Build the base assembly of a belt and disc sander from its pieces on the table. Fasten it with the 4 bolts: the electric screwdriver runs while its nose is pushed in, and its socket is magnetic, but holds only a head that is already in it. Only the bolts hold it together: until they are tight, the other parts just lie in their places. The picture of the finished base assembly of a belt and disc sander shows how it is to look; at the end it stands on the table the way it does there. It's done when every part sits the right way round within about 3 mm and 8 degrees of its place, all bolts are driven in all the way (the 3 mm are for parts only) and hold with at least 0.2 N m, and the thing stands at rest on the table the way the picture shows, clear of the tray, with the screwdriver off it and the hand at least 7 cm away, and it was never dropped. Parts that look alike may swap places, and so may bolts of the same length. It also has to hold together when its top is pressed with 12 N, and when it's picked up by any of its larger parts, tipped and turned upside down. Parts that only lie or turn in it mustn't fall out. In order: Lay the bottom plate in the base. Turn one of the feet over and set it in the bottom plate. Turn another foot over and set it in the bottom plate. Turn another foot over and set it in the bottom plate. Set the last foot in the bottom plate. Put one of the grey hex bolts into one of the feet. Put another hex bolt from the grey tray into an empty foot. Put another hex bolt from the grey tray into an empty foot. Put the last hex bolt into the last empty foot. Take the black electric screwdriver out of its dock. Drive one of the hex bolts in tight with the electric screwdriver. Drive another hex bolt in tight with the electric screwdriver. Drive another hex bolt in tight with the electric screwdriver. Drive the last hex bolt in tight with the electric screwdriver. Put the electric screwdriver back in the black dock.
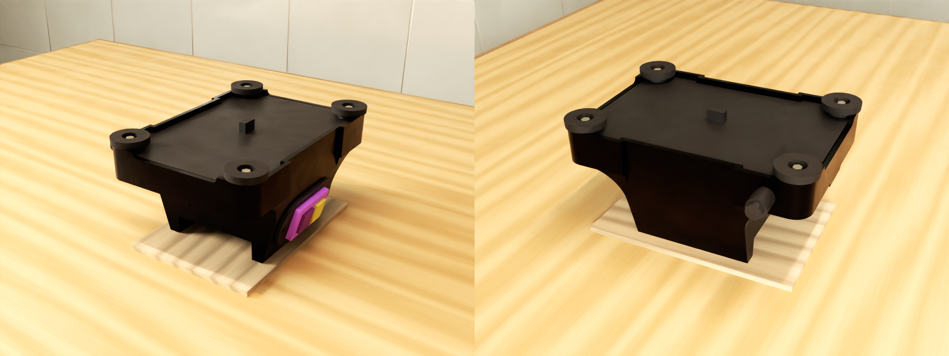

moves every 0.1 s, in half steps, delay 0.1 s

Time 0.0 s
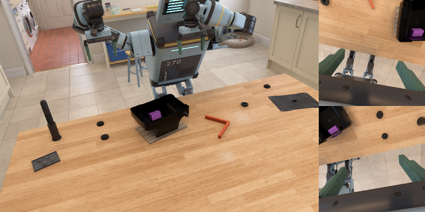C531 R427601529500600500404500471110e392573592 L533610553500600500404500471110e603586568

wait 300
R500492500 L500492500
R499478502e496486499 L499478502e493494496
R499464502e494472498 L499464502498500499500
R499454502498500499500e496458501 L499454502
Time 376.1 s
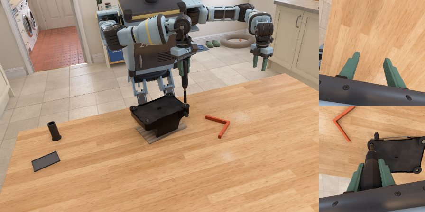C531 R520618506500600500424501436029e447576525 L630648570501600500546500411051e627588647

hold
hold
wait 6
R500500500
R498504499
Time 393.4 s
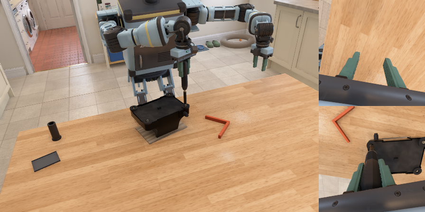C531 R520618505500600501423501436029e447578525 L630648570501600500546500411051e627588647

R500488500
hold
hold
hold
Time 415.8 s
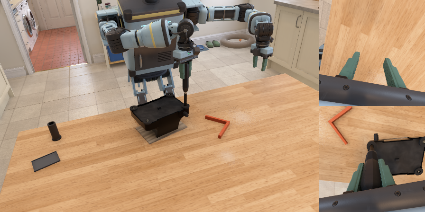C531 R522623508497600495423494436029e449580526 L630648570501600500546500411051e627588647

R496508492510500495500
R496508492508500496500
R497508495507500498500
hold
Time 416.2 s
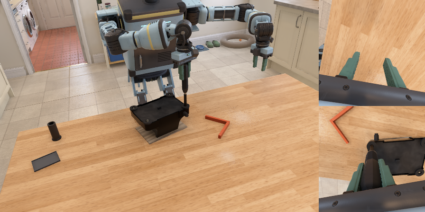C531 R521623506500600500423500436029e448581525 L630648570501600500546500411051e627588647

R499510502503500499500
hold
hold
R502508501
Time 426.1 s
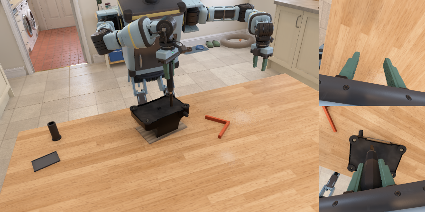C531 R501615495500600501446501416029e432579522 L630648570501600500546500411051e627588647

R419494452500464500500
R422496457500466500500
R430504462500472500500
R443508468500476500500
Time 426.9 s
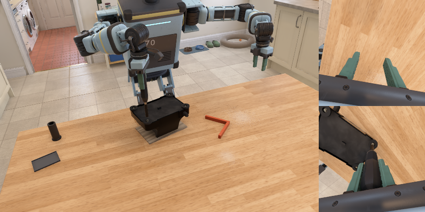C531 R475617479499600501482501402029e414579522 L630647570501600500546500411051e627588647

hold
hold
hold
hold
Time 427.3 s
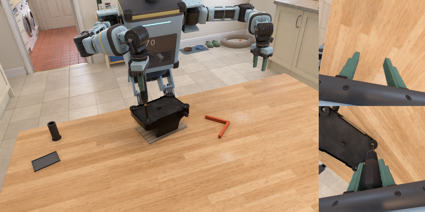C531 R475618479500600501482501402029e414580522 L630648570501600500546500411051e627588647

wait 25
R504500501497500503500
R509502503494500506500
R511506504494500506500
R511508506494500504500
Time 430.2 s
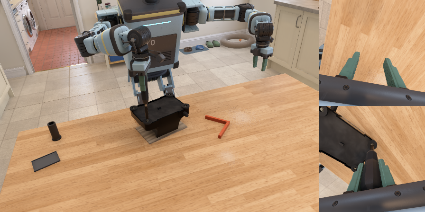C531 R476619479497600498482498402029e415580522 L630648570501600500546500411051e627588647

R507506504497500503500
R502502501
hold
hold
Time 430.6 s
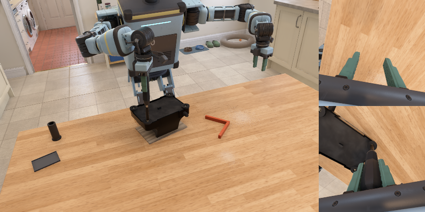C531 R477620480495600497482496402029e416580522 L630648570501600500546500411051e627588647

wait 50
R500500500
hold
R500502500
hold
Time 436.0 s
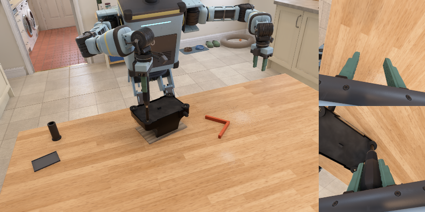C531 R477621480495600497482496402029e416581522 L630648570501600500546500411051e627588647

hold
R500502500
hold
R500498500
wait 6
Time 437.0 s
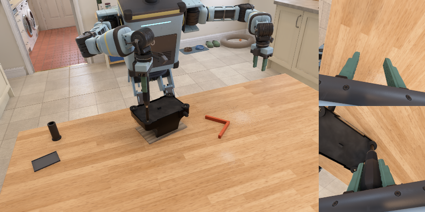C531 R477621480495600497482496402029e416581522 L630648570501600500546500411051e627588647

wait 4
R500500500
R500504500
R500508500
R500510500
R498510499
hold
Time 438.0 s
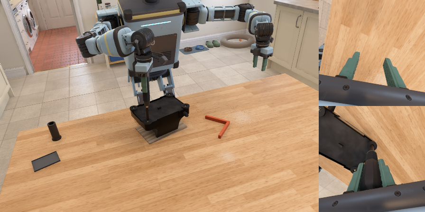C531 R477621480495600496482496402029e416581522 L630648571501600500546500411051e627588647

hold
R500508500
R500508500
R500506500500500500500
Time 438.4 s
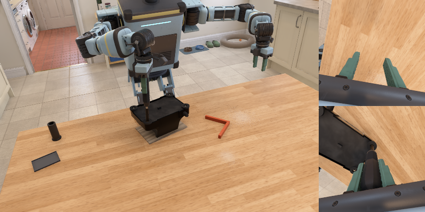C531 R477622480494600496482495402028e416581522 L630648570501600500546500411051e627588647

hold
R500508500
hold
hold
hold
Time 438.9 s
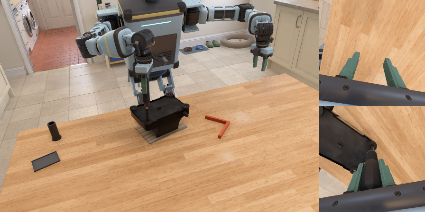C531 R477622480494600496482495402028e416582522 L630648570501600500546500411051e627588647

hold
hold
hold
R501508498
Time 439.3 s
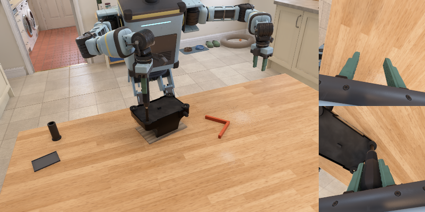C531 R477622480494600496482495402028e416582522 L630648570501600500546500411051e627588647

R499508497501500496500
R497508495503500497500
R497508495503500497500
R497508495503500497500
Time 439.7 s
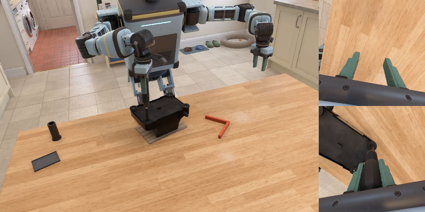C531 R477623479495600497482496402028e415582522 L630648571501600500546500411051e627588647

R496508494504500495500
R494508494504500495500
R496508494
R497508497503500497500
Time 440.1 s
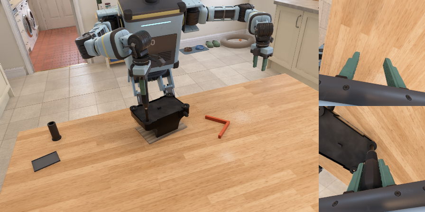C531 R476623478498600500482499402028e415582522 L630648571501600500546500411051e627588647

R497508497
R497508497
R499510497
hold
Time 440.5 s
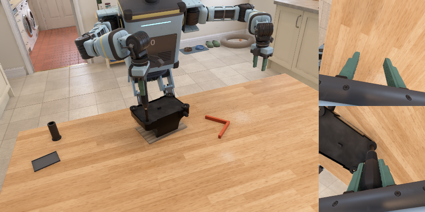C531 R475623478499600501482501402028e415583522 L630648571501600500546500411051e627588647

hold
hold
hold
hold
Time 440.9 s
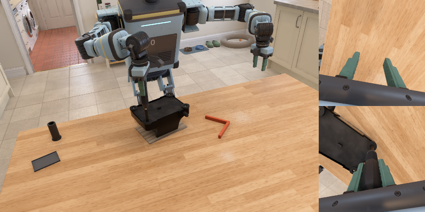C531 R475623478499600501482501402028e415583522 L630648571501600500546500411051e627588647

hold
hold
R501510498
hold
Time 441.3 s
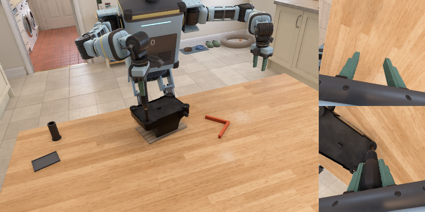C531 R475623478499600501482501402028e415583522 L630648571501600500546500411051e627588647

hold
hold
R498510499
hold
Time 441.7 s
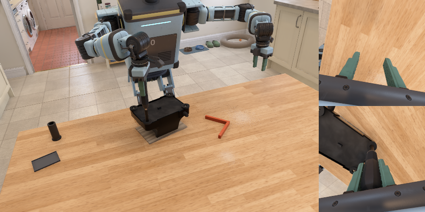C531 R475624478499600501482501402028e415583522 L630648571501600500546500411051e627588647

hold
hold
R501510498
hold
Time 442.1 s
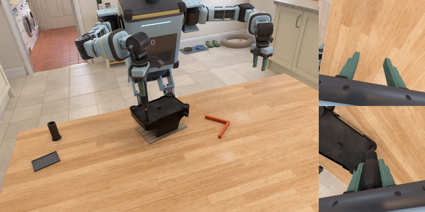C531 R475624478499600501482501402028e414583522 L630648571501600500546500411051e627588647

hold
hold
hold
R499510497
